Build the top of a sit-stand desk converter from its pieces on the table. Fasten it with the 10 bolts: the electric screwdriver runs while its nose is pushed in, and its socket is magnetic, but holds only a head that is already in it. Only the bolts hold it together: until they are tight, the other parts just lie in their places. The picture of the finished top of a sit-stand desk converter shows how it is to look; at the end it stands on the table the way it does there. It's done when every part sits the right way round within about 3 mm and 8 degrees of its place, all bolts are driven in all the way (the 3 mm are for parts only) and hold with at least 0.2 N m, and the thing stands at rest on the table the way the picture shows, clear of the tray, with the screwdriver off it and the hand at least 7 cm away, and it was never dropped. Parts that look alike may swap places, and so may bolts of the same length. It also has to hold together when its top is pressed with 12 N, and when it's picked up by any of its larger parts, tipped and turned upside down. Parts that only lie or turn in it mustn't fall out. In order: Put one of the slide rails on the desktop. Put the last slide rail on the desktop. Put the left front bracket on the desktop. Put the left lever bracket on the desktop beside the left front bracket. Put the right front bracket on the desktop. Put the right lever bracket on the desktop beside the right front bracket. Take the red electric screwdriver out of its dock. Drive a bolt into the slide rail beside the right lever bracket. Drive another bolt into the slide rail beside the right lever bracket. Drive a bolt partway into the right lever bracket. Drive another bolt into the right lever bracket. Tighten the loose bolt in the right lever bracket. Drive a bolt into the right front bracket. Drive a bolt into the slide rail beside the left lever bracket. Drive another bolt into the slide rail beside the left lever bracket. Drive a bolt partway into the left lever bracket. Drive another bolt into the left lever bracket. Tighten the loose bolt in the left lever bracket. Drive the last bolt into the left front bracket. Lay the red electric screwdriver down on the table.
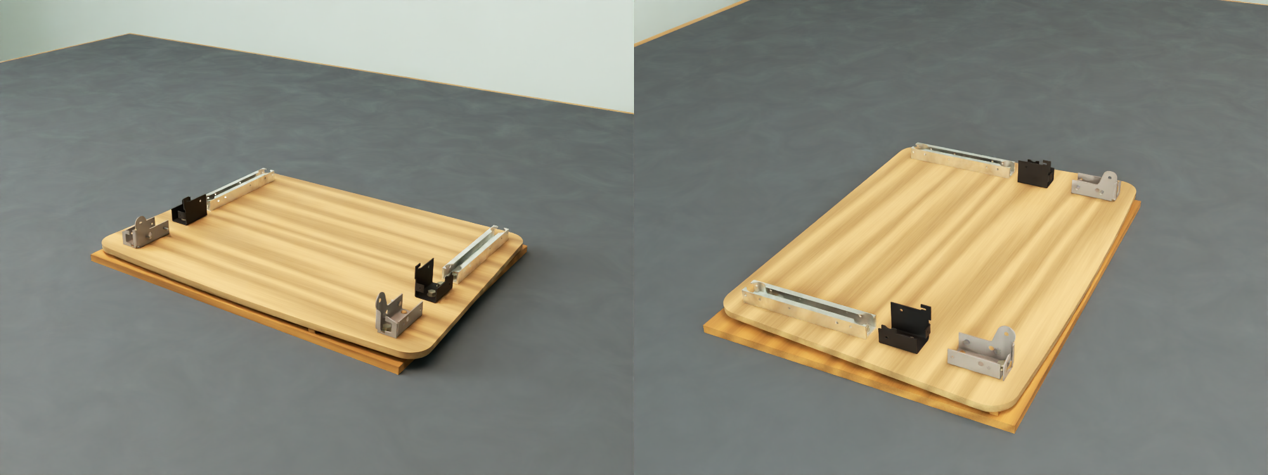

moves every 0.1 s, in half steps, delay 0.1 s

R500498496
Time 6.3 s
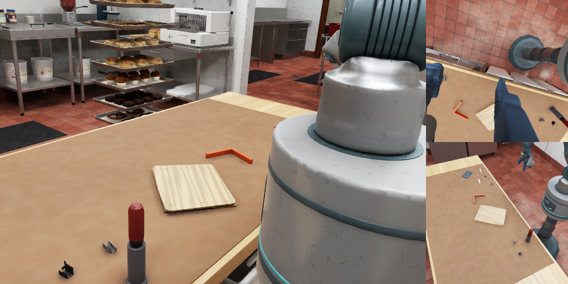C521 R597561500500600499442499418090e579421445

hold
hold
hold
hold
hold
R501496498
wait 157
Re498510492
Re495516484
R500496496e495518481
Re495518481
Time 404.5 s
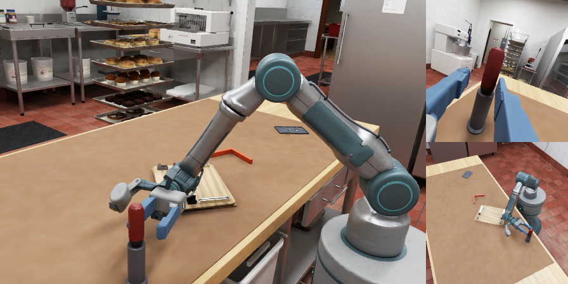C521 R463620424467499406406500533052e542544480

R493498476500500500460
R496496482500500500460
R500496488500500500460
R502496497500502500469
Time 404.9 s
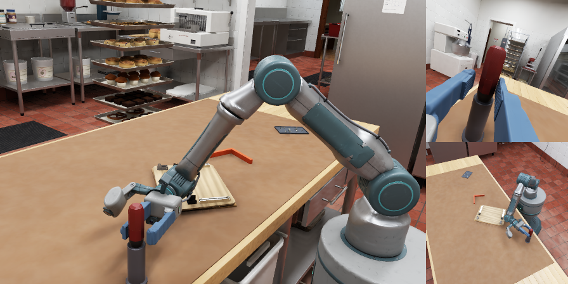C521 R461620419467499405405500533031e541545477

R502498497
hold
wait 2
R502496497
R502494497500500500500
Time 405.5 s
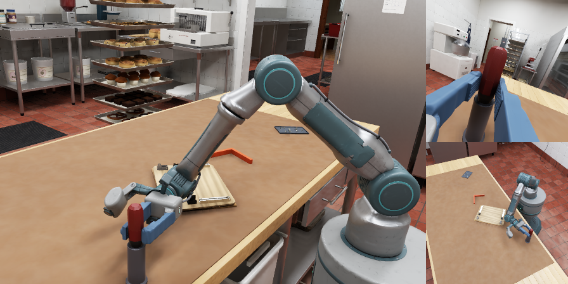C521 R461620419467499406406500533030e541545477

R502488497
R504478497
R503464499
R502448501
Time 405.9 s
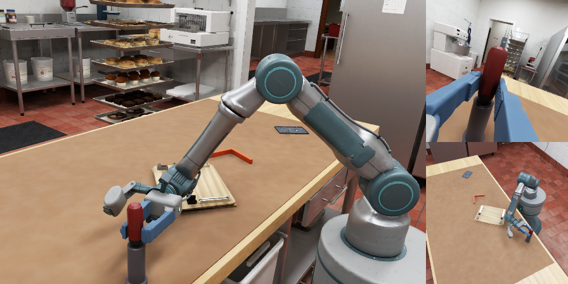C521 R461618418467500406406501533030e542544476

R502434501
R503420499
R504412497
R503414499
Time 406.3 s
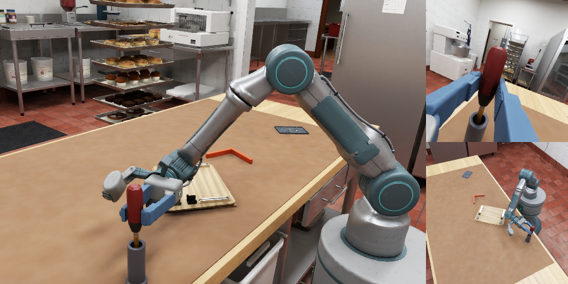C521 R461606418467500406406500533030e548537476

R502422501
R501436503
R502454501
R502476501
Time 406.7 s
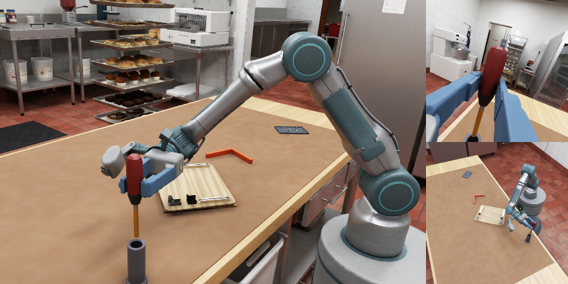C521 R461590418467500406406500533030e556530476

hold
hold
hold
hold
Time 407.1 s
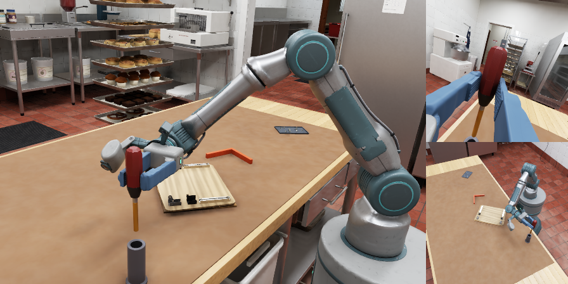C521 R461588418467500406406500533030e557529476

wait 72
B500498500
B500492500
B500482500
B500472500
B500463500
